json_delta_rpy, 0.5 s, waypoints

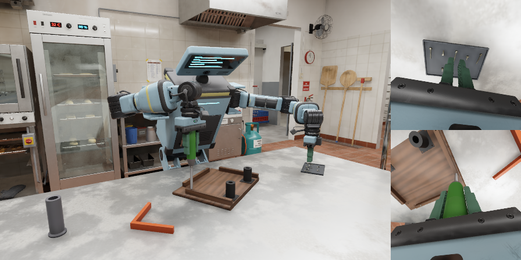R 563 -288 188, 1 0 -100, 32 -95 0, 34. L 559 363 49, 0 0 -100, -44 90 0, 11. Base. Camera 1323 -665 421, -87 45 -19, 46 89 -1

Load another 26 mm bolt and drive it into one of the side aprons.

{"right": {"position": {"x": -0.3, "y": -0.3, "z": -4.9}, "rotation": {"roll": 0.0, "pitch": 0.3, "yaw": 0.0}, "grip": 0.21}, "left": {"position": {"x": 0.2, "y": -0.2, "z": 0.0}}, "base": {"forward": -0.1, "left": 0.1, "turn_left": 0.0}}
